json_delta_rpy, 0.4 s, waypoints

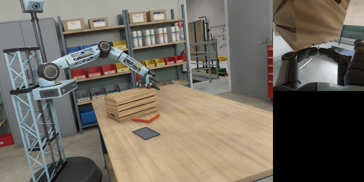R 756 61 940, -19 -97 -12, 98 -19 -5, 0, tips 0 -13 157, 30 115 165, 0 10 160, -30 114 165. Base. Camera 860 -1593 1250, -10 97 -20, 99 7 -13

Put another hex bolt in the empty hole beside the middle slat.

{"arm": {"position": {"x": 0.0, "y": 0.0, "z": -6.0}, "thumb": {"thumb_x": 0.0, "thumb_y": 0.9, "thumb_z": -0.8}, "index": {"index_x": 0.0, "index_y": 0.3, "index_z": -0.1}, "middle": {"middle_x": 0.0, "middle_y": -1.0, "middle_z": -0.3}}}
